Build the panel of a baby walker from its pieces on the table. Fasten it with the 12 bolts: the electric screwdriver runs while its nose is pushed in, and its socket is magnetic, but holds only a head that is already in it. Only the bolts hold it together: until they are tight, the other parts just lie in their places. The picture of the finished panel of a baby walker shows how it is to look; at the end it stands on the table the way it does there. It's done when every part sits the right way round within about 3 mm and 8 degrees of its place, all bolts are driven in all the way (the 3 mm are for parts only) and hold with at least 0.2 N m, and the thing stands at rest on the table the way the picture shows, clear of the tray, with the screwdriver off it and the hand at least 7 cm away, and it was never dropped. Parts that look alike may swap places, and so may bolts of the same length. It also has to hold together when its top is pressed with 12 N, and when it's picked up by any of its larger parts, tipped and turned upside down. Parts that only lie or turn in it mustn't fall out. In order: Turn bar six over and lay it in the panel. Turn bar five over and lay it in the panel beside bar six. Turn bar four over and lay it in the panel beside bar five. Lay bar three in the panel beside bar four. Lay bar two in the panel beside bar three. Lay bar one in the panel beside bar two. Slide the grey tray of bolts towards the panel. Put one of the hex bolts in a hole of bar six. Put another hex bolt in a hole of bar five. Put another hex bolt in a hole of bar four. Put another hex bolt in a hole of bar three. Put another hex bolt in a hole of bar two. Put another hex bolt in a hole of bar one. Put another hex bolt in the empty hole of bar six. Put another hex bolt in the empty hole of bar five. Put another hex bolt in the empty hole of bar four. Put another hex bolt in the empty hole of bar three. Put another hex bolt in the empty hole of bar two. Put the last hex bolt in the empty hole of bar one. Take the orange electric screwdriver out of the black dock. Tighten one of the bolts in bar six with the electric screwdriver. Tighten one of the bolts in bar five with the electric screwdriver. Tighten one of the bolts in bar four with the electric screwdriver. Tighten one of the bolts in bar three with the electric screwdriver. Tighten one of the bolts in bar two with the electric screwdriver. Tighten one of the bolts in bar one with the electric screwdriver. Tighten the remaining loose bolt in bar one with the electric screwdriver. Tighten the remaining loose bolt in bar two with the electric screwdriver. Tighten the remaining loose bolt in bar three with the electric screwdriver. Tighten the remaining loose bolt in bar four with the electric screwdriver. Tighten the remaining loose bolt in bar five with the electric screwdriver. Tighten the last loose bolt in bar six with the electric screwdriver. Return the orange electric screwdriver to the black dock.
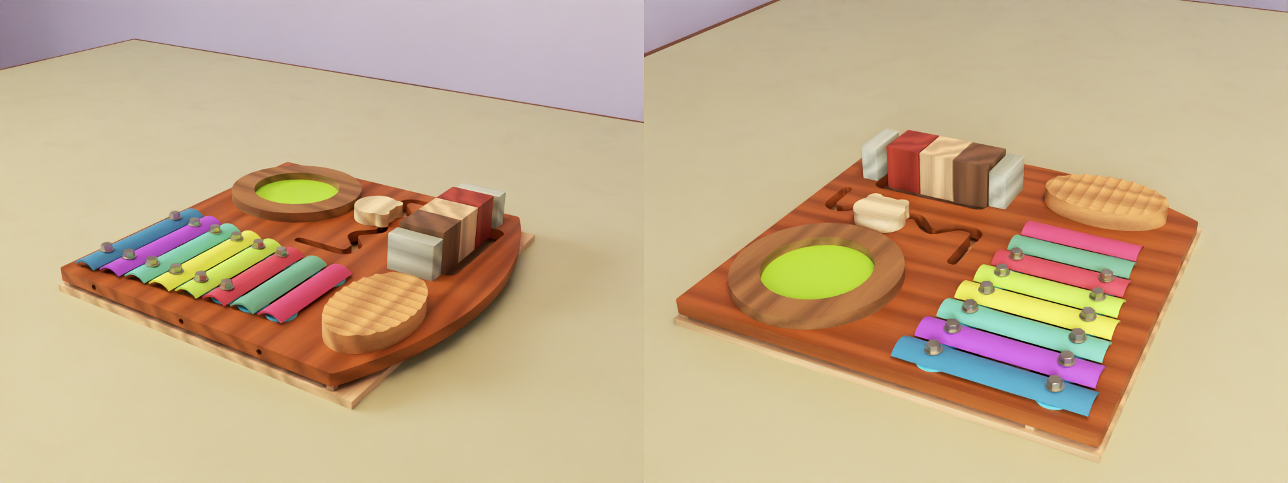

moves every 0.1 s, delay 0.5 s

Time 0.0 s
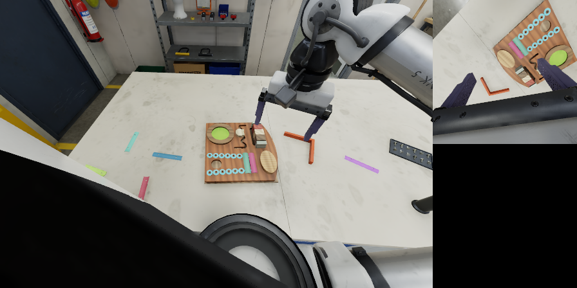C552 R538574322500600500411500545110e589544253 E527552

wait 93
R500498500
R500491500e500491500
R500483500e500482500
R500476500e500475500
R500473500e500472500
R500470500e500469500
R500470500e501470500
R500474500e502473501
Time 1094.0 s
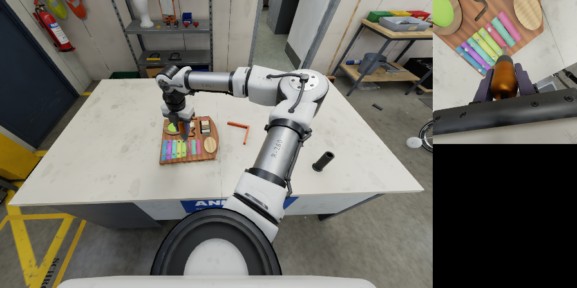C552 R462625367501600500594499466035e542554327 E500552

hold
R500504500
hold
hold
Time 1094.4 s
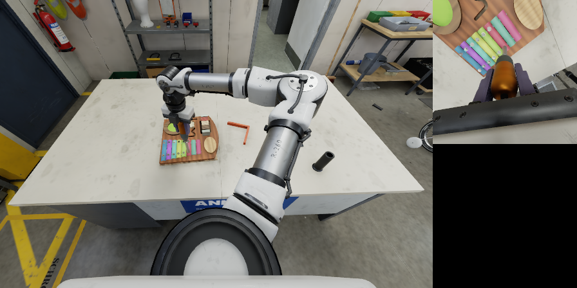C552 R462626367501600500594499466035e542554327 E500552

hold
R500504500
hold
hold
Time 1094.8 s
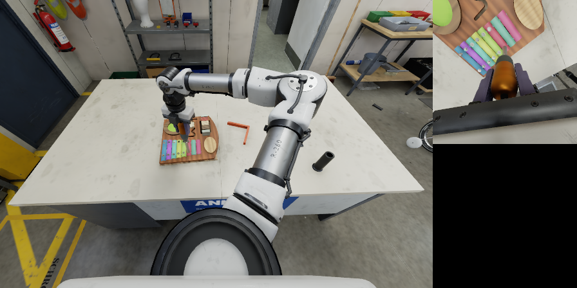C552 R462626367501600500594499466035e542554327 E500552

hold
R500504500
hold
R500504500
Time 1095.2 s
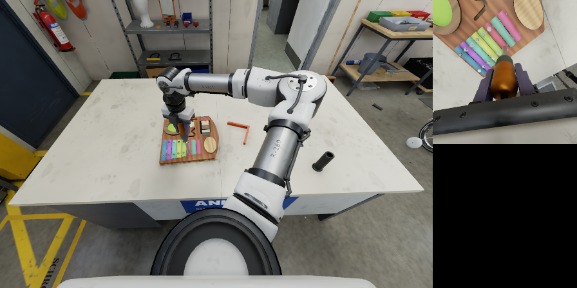C552 R462626367501600500594499466035e542554327 E500552

hold
R501504500
hold
hold
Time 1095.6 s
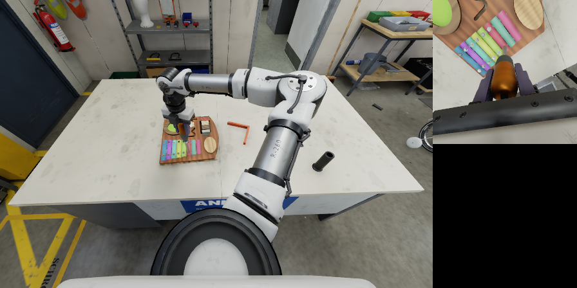C552 R462626367501600500594499466035e542554327 E500552

hold
hold
hold
R500503500
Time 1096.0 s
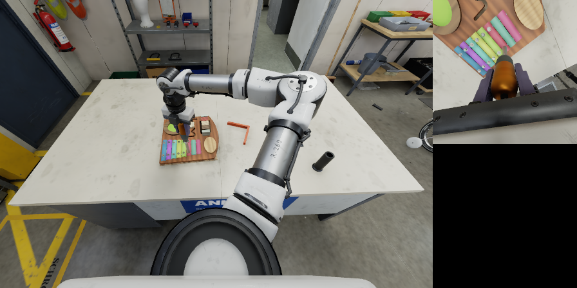C552 R462627367501600500594499466035e542555327 E500552

hold
R500504501
hold
hold
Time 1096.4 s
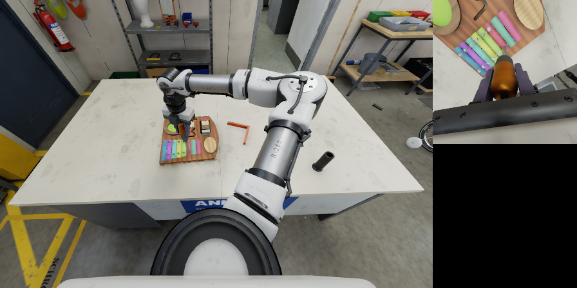C552 R462627367501600500594499466035e542555327 E500552

hold
R500504500
hold
R500504501
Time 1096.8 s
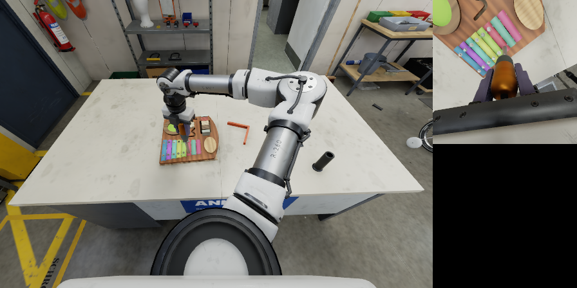C552 R462627367501600500594499466035e542555327 E500552

hold
hold
hold
hold
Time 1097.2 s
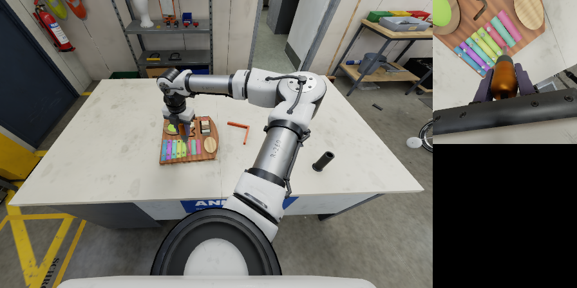C552 R462627367501600500594499467035e542555327 E500552

hold
hold
hold
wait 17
R500503500
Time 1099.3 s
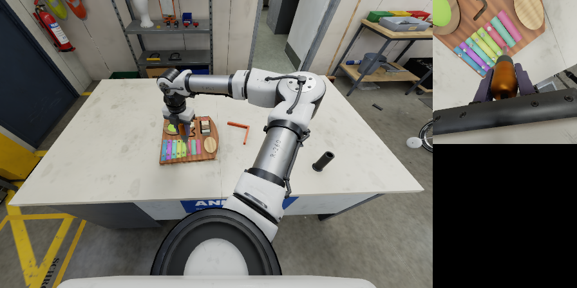C552 R462627367501600499594499466035e542555327 E500552

R500498500
R500492500
R495490499
R489488498
R485492497
R486499497
R491502498
hold
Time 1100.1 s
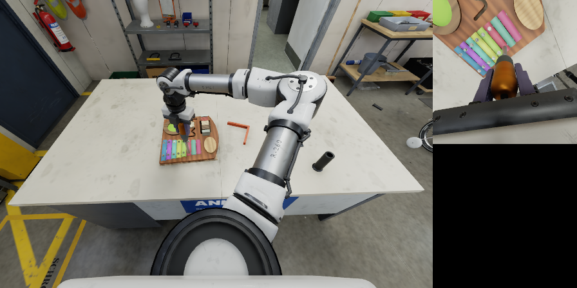C552 R462626367501600500594499466035e541554327 E500552

hold
R500499500
hold
hold
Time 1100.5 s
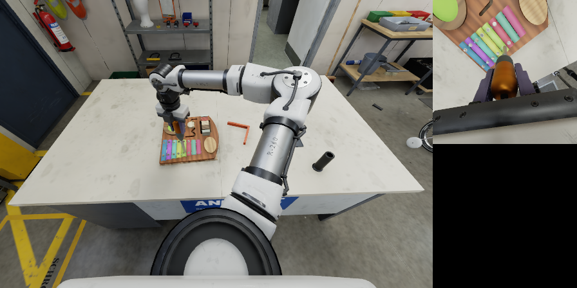C552 R457624366501600500594499466035e538553329 E500552

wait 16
R501498500
R501497501
R501498501
R500500500
R500501500
R500501500
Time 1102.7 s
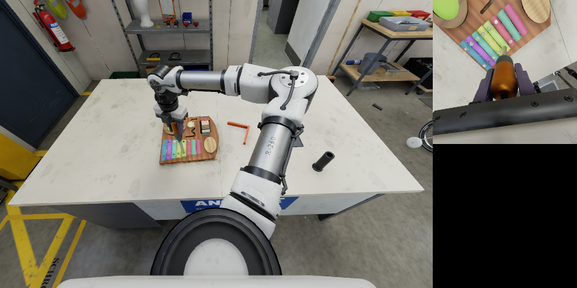C552 R456624366501600500594499466035e538553329 E500552

hold
hold
R500499499
R500500499
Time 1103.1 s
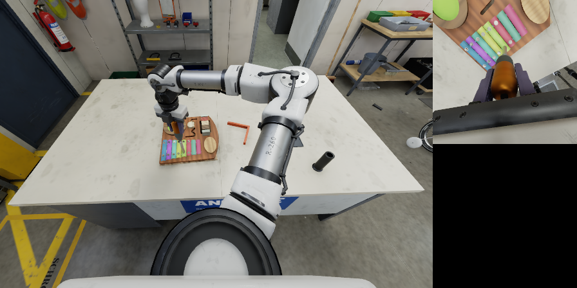C552 R456624366501600500594499466035e538553329 E500552

hold
R499501500
R500502500
hold
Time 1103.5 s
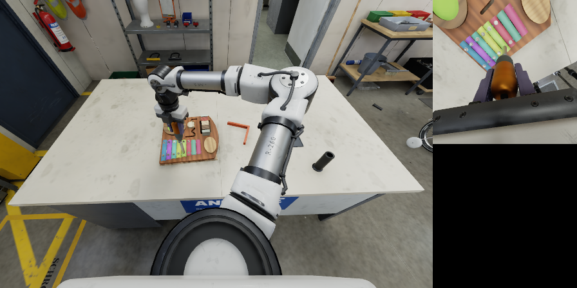C552 R456624366501600500594499466035e538553329 E500552

R501501500
R500501500
R500502500
R500503501
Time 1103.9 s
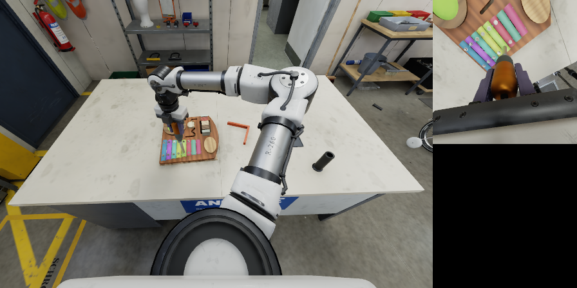C552 R456625366501600500594499466035e538554329 E500552

R500503501
R500503500
hold
R500503500
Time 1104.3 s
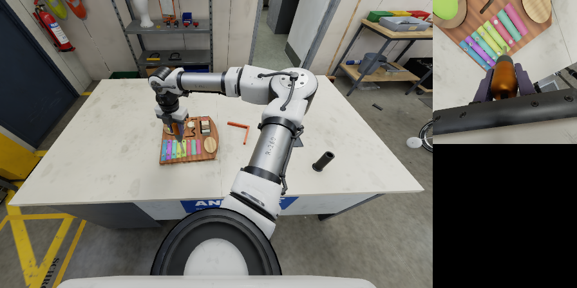C552 R456625366501600500594499466035e538554329 E500552

R500503500
R500504500
hold
hold
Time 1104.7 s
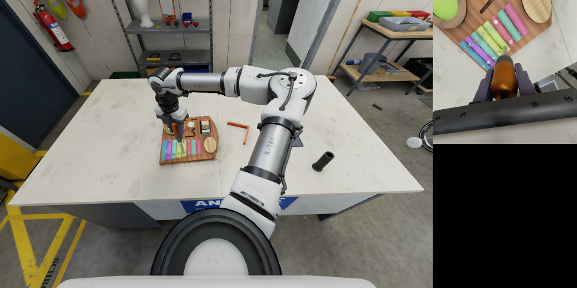C552 R456626366501600500594499466035e537554329 E500552

hold
hold
hold
R500504500
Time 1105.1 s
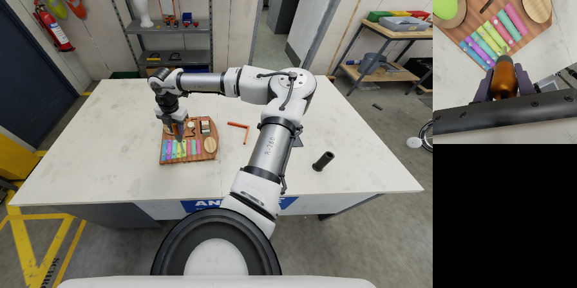C552 R456626366501600500594499466035e537554329 E500552

hold
hold
R500504501
hold
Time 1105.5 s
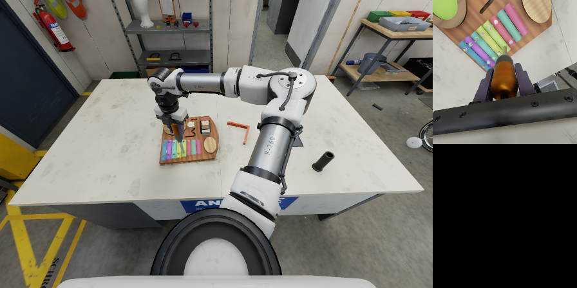C552 R456626366501600500594499466035e537554329 E500552

hold
R501504500
hold
hold
